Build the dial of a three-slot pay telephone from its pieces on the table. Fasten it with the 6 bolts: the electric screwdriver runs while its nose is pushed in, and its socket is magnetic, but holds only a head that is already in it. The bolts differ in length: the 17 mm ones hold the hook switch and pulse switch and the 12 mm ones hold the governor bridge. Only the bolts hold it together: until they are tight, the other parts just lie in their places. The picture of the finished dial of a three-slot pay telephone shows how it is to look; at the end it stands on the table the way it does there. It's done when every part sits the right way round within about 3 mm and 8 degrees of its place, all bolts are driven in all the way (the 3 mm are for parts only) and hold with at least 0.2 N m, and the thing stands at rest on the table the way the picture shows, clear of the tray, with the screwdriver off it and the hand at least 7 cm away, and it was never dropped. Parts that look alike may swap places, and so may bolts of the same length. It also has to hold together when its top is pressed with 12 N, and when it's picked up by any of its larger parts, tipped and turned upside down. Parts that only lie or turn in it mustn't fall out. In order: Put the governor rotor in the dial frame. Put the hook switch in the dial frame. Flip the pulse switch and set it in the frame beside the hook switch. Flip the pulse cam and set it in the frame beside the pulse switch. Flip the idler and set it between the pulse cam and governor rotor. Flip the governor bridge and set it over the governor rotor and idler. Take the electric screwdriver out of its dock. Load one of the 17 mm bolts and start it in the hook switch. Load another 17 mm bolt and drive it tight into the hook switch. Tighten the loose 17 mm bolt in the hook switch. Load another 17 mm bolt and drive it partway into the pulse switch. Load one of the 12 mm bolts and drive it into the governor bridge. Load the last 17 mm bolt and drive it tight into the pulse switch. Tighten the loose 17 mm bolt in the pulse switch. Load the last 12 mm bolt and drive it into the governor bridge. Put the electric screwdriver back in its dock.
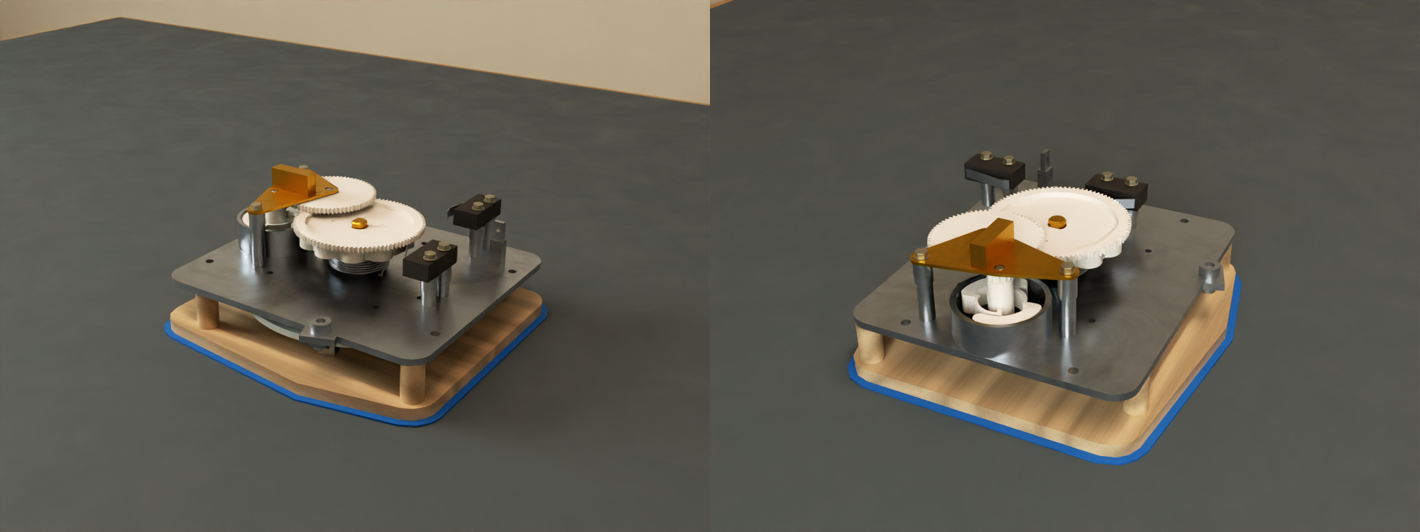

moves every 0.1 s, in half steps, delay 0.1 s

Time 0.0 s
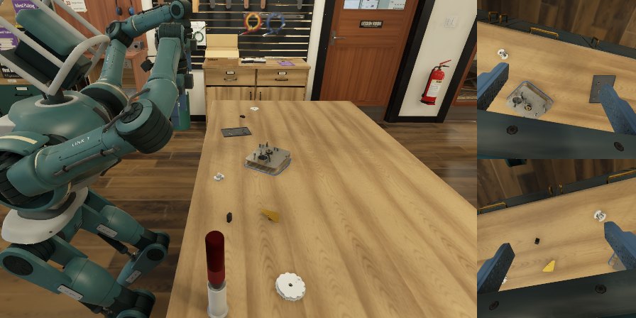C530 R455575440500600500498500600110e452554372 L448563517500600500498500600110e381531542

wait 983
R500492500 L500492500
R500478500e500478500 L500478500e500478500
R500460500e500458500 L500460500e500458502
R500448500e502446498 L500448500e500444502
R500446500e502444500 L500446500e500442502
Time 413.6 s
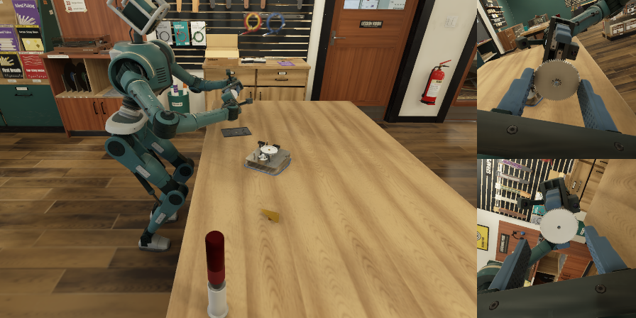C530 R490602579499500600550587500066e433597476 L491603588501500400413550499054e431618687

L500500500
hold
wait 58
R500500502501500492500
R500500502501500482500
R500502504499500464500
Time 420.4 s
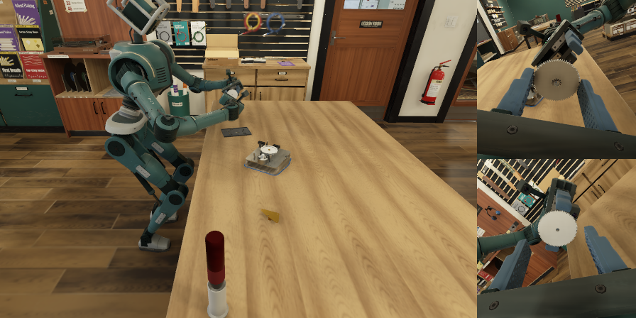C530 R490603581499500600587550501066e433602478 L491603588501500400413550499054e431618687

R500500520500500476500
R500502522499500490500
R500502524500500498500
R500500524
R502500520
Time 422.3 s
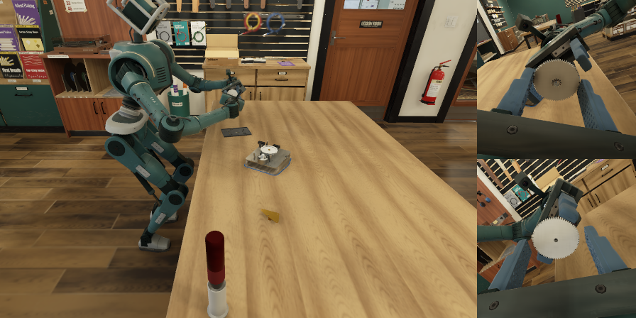C530 R491603589499500600593536501066e436604483 L491603588501500400413550499054e431618687

hold
R500500502500500500460
R500498502500500500460
R500500500500500500460
R500500500500500500490
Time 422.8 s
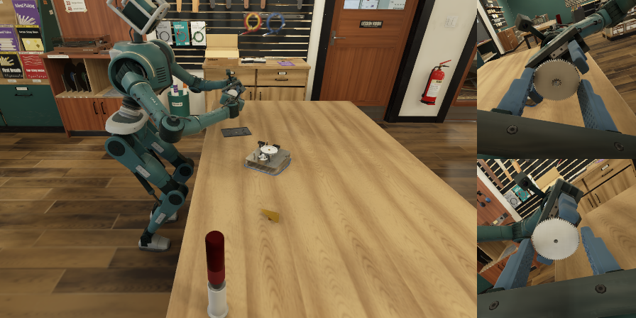C530 R491603589499500600593536501055e436604483 L491603588501500400413550499054e431618687

R500500500500500500490
R500500500500500500490
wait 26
L500500500500500500515
hold
hold
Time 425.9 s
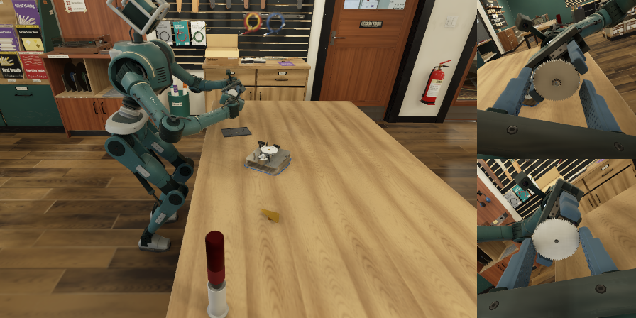C530 R490603589499500600593536501054e436604483 L491603588501500400413550499064e431618687

hold
L500500502
L501500508
L499500518
L500500528
L503498538
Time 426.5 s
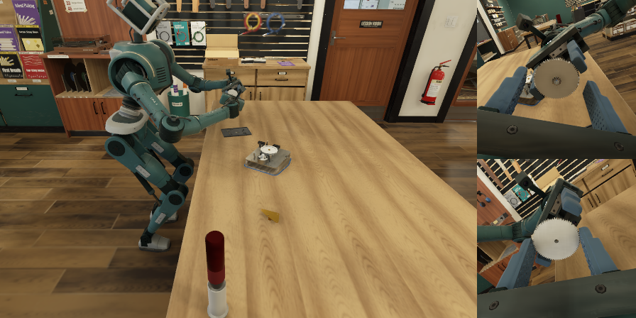C530 R491603589499500600593536501054e436604483 L491603590501500400413550499069e430617688

R502500498500500502500 L508498552504500496500
R504502494497502508500 L515496559507502491500
R507506483491502517500 L529494560513502487500
R510510473484502527500 L543490557519504480500
R515514461479504542500 L559488556528504472500
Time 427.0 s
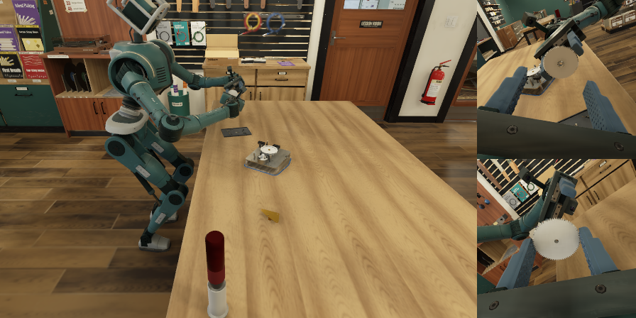C530 R491604588500502600591541499054e436603482 L494602603500505400416555503069e429614694

R520516450474508552500 L567486557535508465500
R522518442469512561500 L571490559543510461500
R523520438467516565500 L565494559545514458500
R523520436467518567500 L555496558547518458500
R525520436467522565500 L543500557547522458500
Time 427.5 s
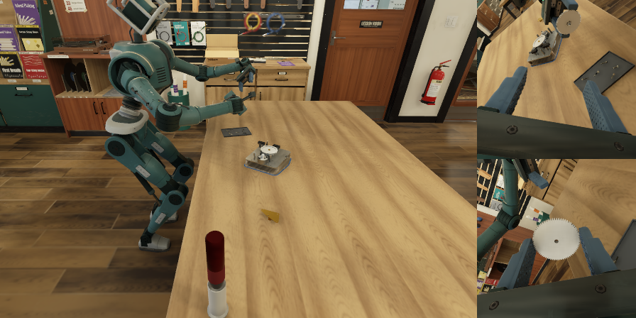C530 R496608575501526596562576479054e437588475 L510599618499537407438573529069e442599692

R525520436467526563500e505440490 L528506556549526458500
R523522436467530561500 L515512559549530460500
R525520434466534559500 L499518558551534462500e507454510
R525518436466538555500 L482524556551538466500
R523518438468540551500 L466528551550540470500
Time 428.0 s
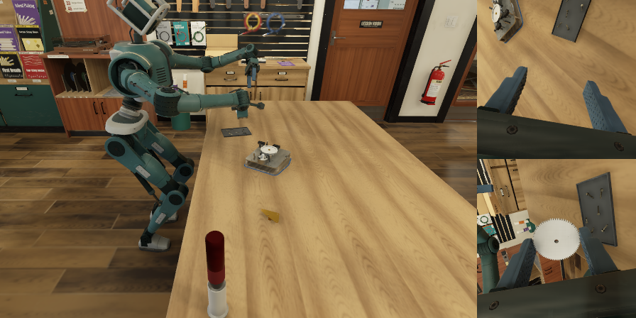C530 R502613558501554584505584446054e438574473 L516601633499573432477566571069e448585691

R521518440468542549500 L451532546546540476500
R523518438468544549500 L439536543547542480500
R523516436468548547500 L427540540545542482500
R523518434467552543500 L417542537543542487500
R523516432467556539500 L416542533539538491500
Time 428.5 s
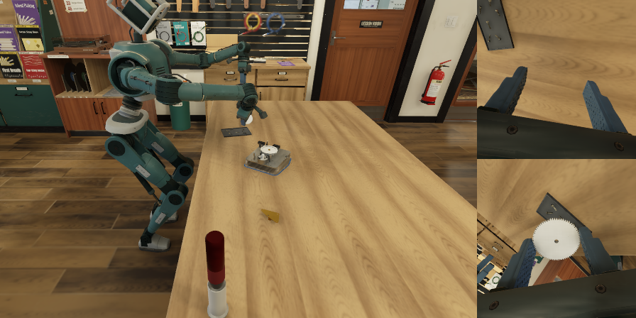C530 R508618542500576565449556435054e440565475 L503610645499595469520530593069e442582699

R525516432467558537500 L426542526534532495500
R525516432466560533500 L437542519526526498500
R525516432466562529500 L451540514518520499500
R523516432466564525500 L467534509512512499500
R523516432468566521500 L482526505508506499500
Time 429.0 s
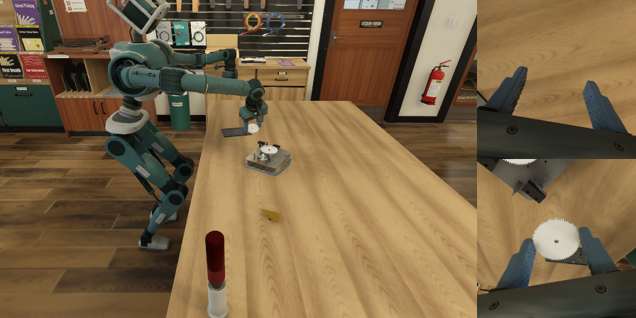C530 R514622524501592539409517463054e444558479 L485621652500600497547503588069e434584707

R525516432467566517500 L494516500
R523516434469564514500 L498506500
R521518440471558510500
R518522450476548506500
R513526463482536503500
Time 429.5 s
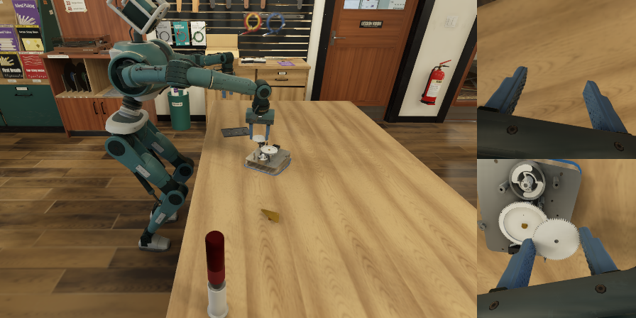C530 R520626507501599510401499517054e448555485 L482625652500600500549500587069e433585707

R508528475488522503500
R505524488494512500500
R502520494
R500512498
hold
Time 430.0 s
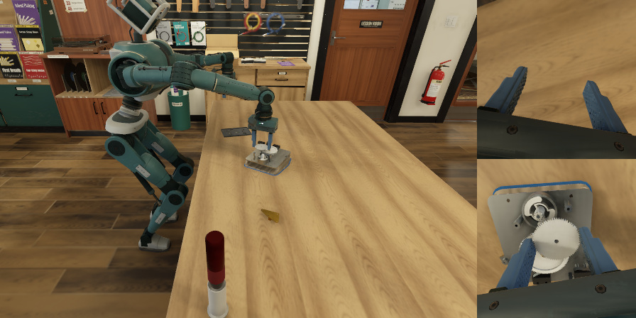C530 R522632501500600501407500536054e451557488 L482625652500600500549500587069e433585707

hold
hold
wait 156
R500502500
R500504500
R500508500
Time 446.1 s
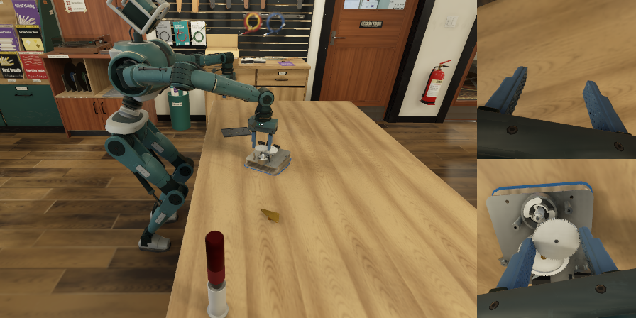C530 R522633501500600501407500536054e451557488 L482625652500600500549500587069e433585707

R500508500
R500508500
R500508500
R500506500
R500504500
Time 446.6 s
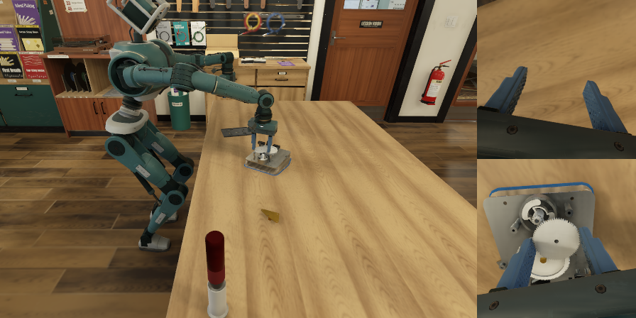C530 R522635501500600501407499536054e451558488 L482625652500600500549500587069e433585707

R500502500
R500502500
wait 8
R500500502
hold
R498500502
hold
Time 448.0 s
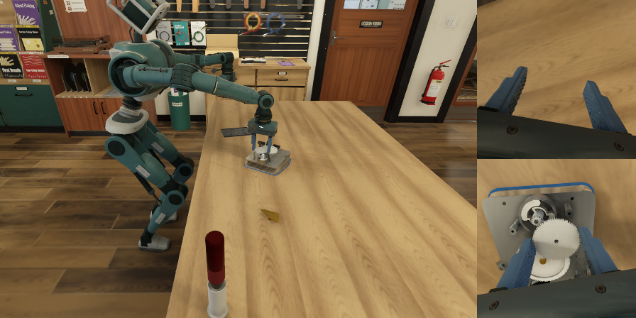C530 R522636501500600501407500536054e451559488 L482625652500600500549500587069e433585707

R498502502
R498504502500500502500
hold
R500504500
R500504500
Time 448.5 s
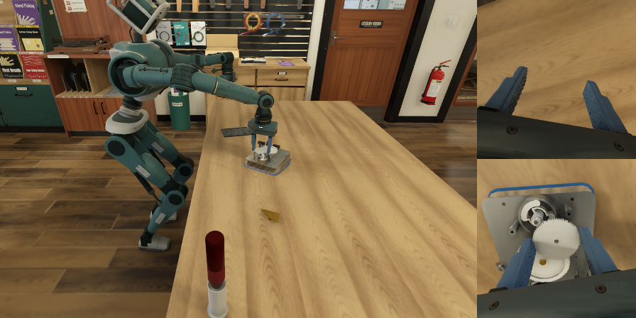C530 R522636501500600501407500536054e452559489 L482625652500600500549500587069e433585707

hold
R500502500
hold
hold
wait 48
R500500500500500500514
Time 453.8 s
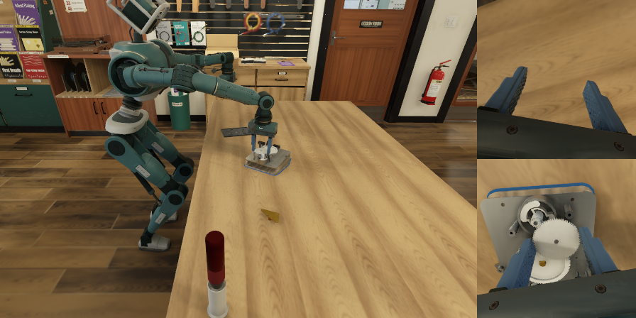C530 R522637501499600501407499536054e452559489 L482625652500600500549500587069e433585707

R500500500500500500510
hold
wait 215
R500498500
R500492500
R500486500
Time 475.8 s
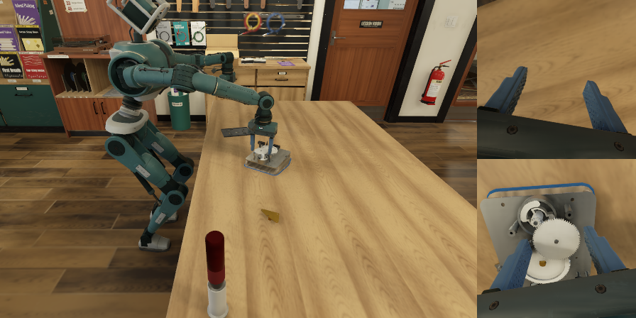C530 R522637501499600501407499536064e452559489 L482625652500600500549500587069e433585707

R500478500
R502470500500498500500
R502462506500492500500
R503458514500484500486
R504462524500474500500
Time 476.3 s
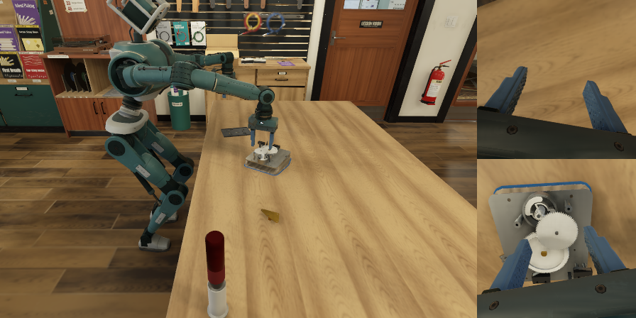C530 R522630501500600501406499534064e451556488 L482625652500600500549500587069e433585707

R505470534500460500500
R508476546500446500500
R508480552500438500500
R508482554498436500500
R508484554498436500500
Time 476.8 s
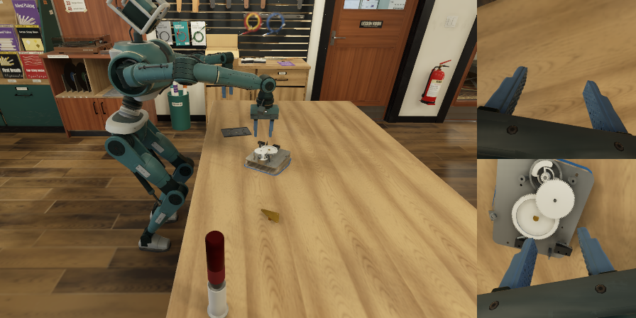C530 R524622511500600501400500495050e453553492 L482625652500600500549500587069e433585707

R508486556500436500500
R508492552500440500500
R505498542500450500500
R504506532500462500500
R504512520500476500500
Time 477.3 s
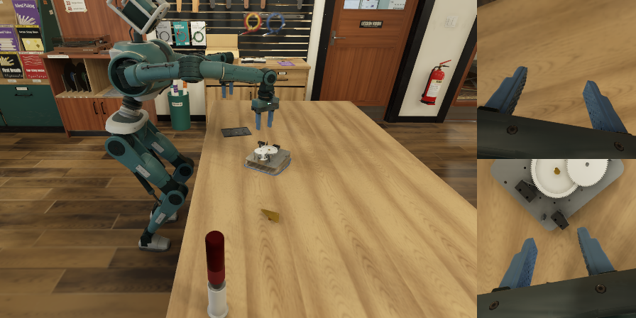C530 R526620524499600500417499444050e456553498 L482625652500600500549500587069e433585707

R503514512500486500500
R502512506
R502508502
hold
hold
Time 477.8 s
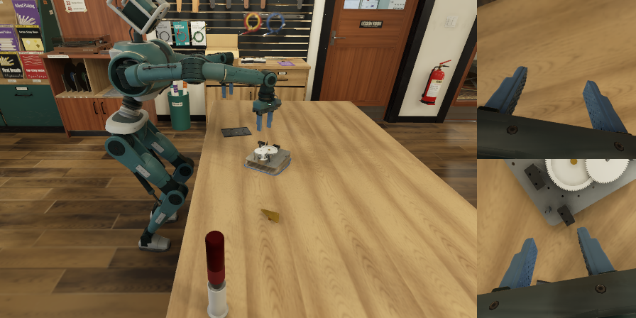C530 R526622527499600500424499435050e458555501 L482625652500600500549500587069e433585707

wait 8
B500499500
B500497500
B500494500
B500490500
B500487500
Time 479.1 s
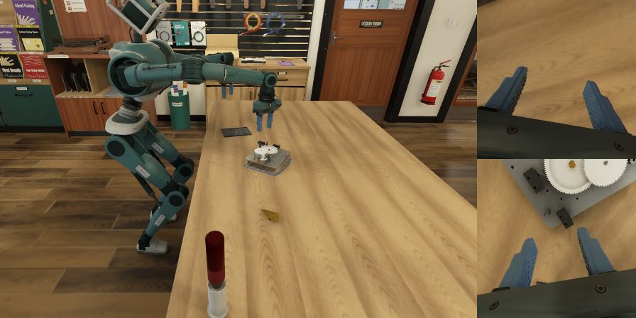C530 R526622525499600500424499435050e458555499 L482625651500600500549500587069e433585706

B500484500
B500481500
B500478501
B500476501
B500474500
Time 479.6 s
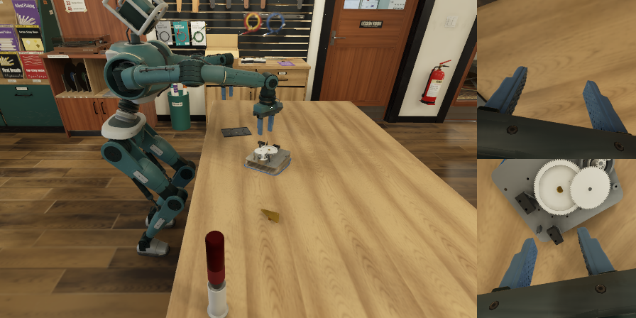C530 R527622516499600500424499435050e458555491 L482625641500600500549500587069e433585697

B500471500
B499468500
B499466501
B500465500
B500464500
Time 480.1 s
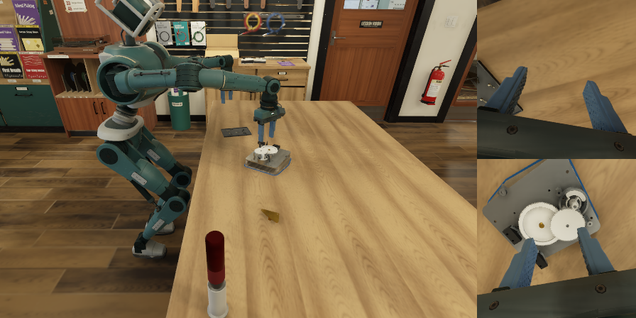C530 R526622500499600500424499435050e458555475 L482625625500600500549500587069e432585682

B500462500
B500461501
B500460501
B500459501
B500458500
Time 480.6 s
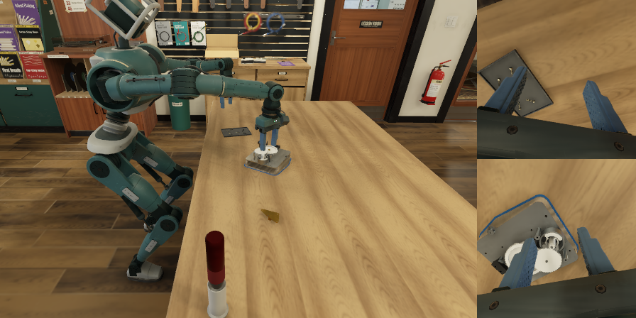C530 R527623480499600500424499434050e458555456 L482625606500600500549500587069e432585662

B500458500
B499459500
B499459501
B500460501
B500460500
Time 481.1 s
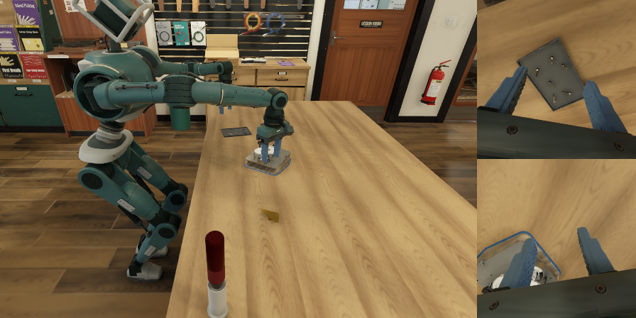C530 R527622459499600500425499434050e458555434 L482625584500600500548500587069e432585641

B500461500
B500462500
B500464501
B500466501
B500467501
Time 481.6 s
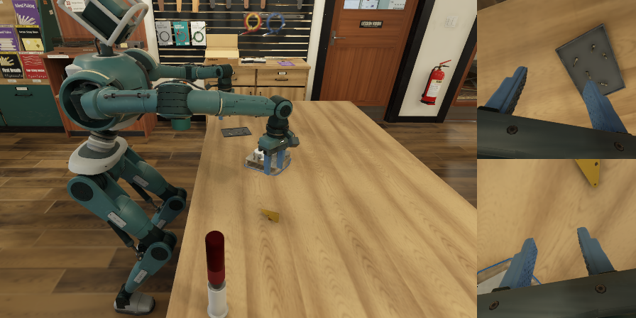C530 R527623439499600500425499434050e459555414 L482625565500600500548500588069e432585621

B500469500
B499471500
B499474500
B500477500
R500500500 B500480500
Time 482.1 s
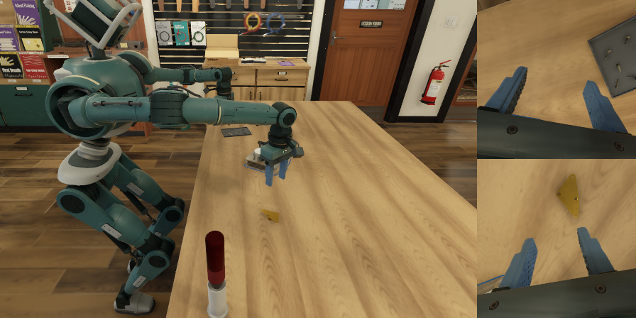C530 R527622424499600500425499434050e459555399 L482625549500600500548500588069e432585605

B500482500
B500485500
B500488500
B500491500
B500494501
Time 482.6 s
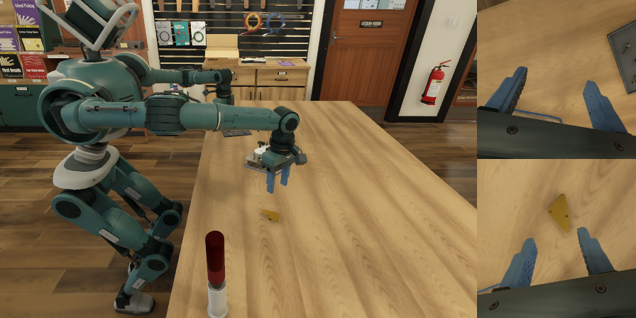C530 R527623416499600500425499434050e459555390 L482625541500600500548500588069e432585597

hold
hold
hold
hold
hold
hold
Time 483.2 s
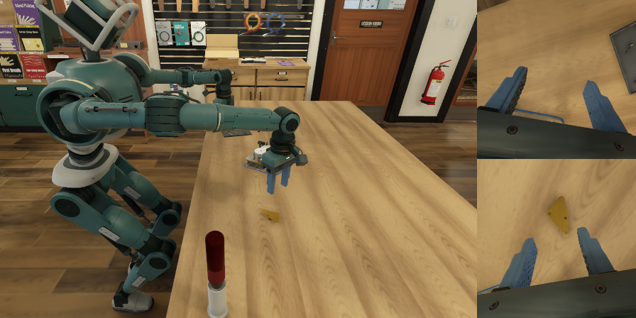C530 R528623416499600500425499434050e459555389 L482625541500600500548500588069e432585595

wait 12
R500504500
R500510500
R500520500
R498530500
R498540500
R498548498
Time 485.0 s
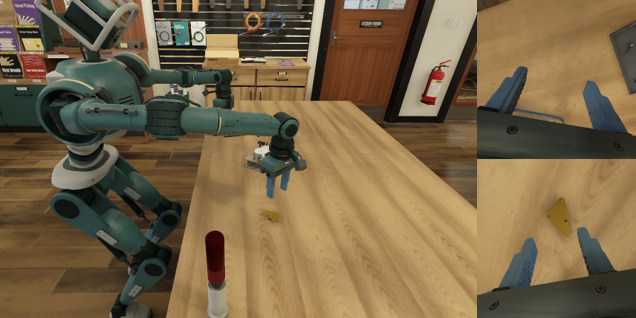C530 R527627416499600500425499434050e459557389 L482625541500600500548500588069e432585595

R500548498
R500544498
R500530500
R500518500
R500508500
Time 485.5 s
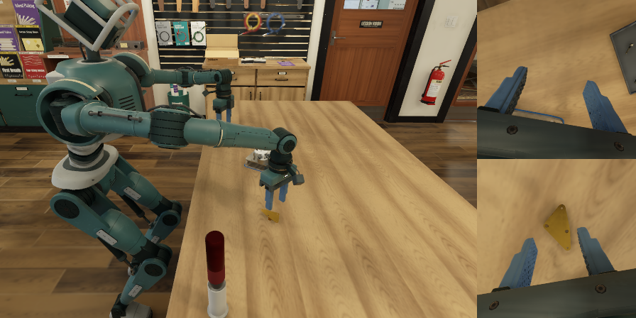C530 R527637415499600500425499434050e460562389 L482625541500600500548500588069e432585595

hold
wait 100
R500502500
R500508500
R500516500
R502526500
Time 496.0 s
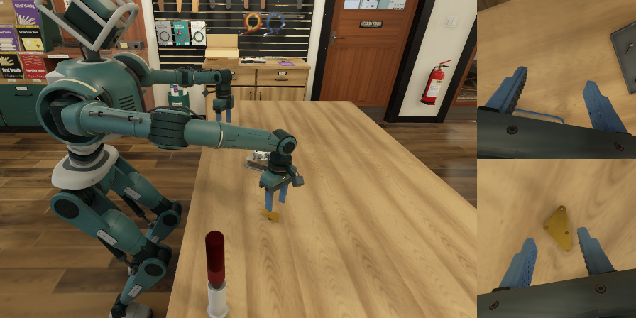C530 R527639415499600500425499434050e460563389 L482625541500600500548500588069e432585595

R502534500
R500538500
R500534498
R502526498
R500518500
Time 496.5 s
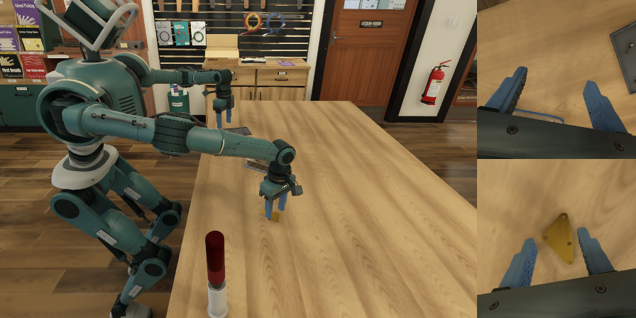C530 R527647415499600500425499434050e461568391 L482625541500600500548500588069e432585595

R500510500
R500506500
hold
hold
R500498500500500498460
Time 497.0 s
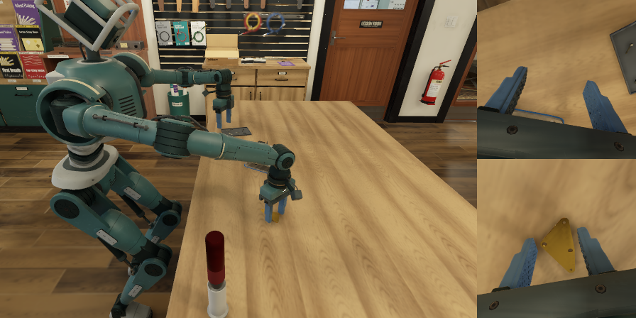C530 R527650415499600500425499434050e461570392 L482625541500600500548500588069e432585595

R500500500500500498460
R500500500500500500460
R500500500500500502462
hold
hold
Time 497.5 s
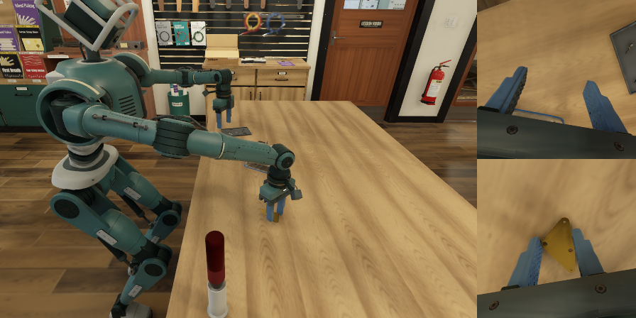C530 R528650415500600500425499434037e461569391 L482625541500600500548500588069e432585595

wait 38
L500500500500500500460
R500498500 L500498496496498500460
R500492500 L501496488490494501460
R500484500 L504492476480490502463
R500474500 L505488461468484503500
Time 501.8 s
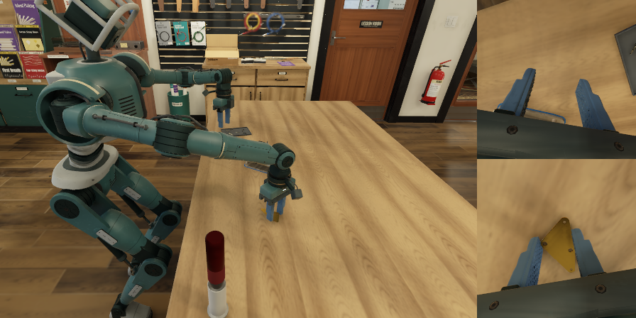C530 R528649415499600500425499434037e461569391 L482624539500600495546504589046e432585595

R496464504502502500500 L508482447456476505500
R491454513508508501500 L511476435444470508500
R486454525518514503500 L512472427439468511500
R479456540526520504500 L512468423435468515500
R468458557537528507500 L512464423433470519500
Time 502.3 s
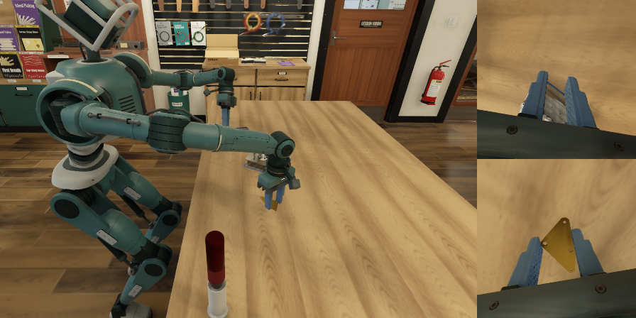C530 R525639419499600508420504440037e460564388 L485618523500588452523546586022e429589596

R462456573547536510500 L514462423434472523500
R454456584555540516500 L512462425434476525500
R451456588560542519500e468510450 L512462425432478527500
R451456588560540523500 L512462429434482529500e494552476
R452456584558536528500 L513460431436486531500
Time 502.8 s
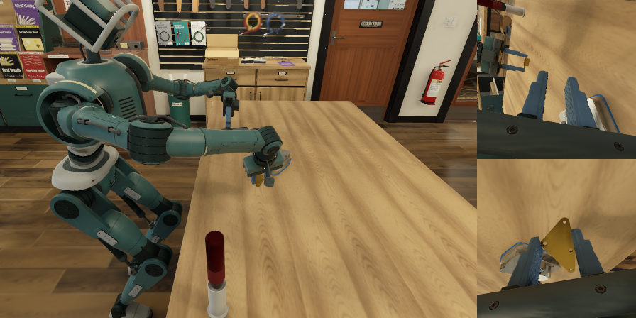C530 R514627439498586551404513474037e453564376 L488609503500545411491589545022e427600593

R452454582557534532500 L511462441442490529500
R448454584559532535500 L508474451450494526500
R449448586559528539500 L507478465461496519500
R450446584561524541500 L506486475475496512500
R454448580559518541500 L503492486487498507500
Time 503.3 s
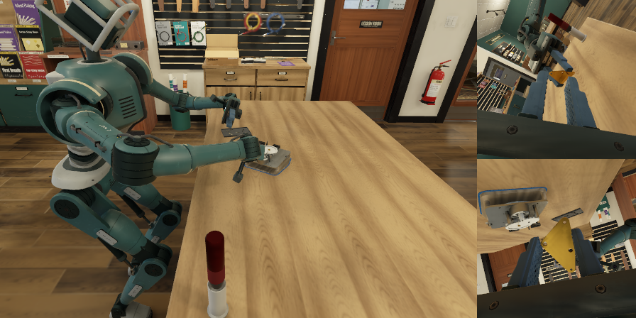C530 R502615460496549587401487503037e446571367 L491600491502503400468595503022e426613584

R458452574555514542500
R463458563547510536500
R466464553541508531500
R475472538530504524500
R484484523519502517500
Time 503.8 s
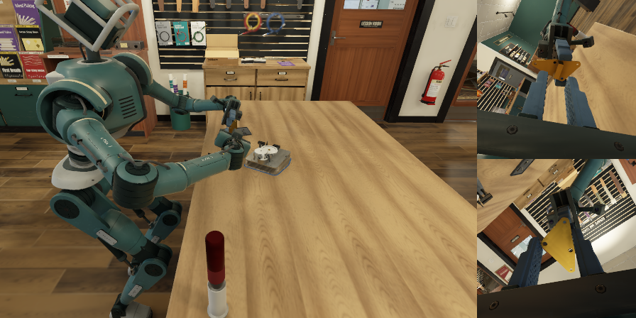C530 R492603477497507600411455501037e444585367 L491600490502499400466594499022e426615582

R493492513511500507500
hold
R498500500502500500500
hold
R500500500
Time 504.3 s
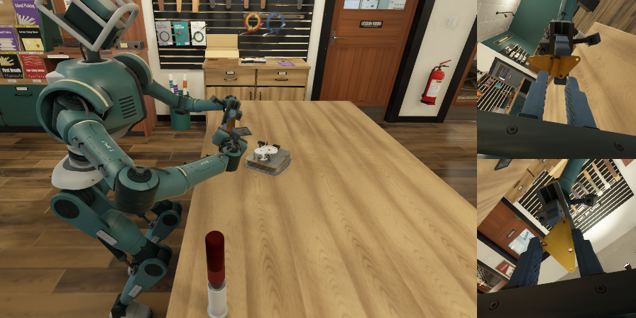C530 R490602479498499600413450498037e443589368 L491600490502500400466594499022e426615582

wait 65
L500500496
L499498490
L498498480502500500500
L498496474
L498498472502500498500
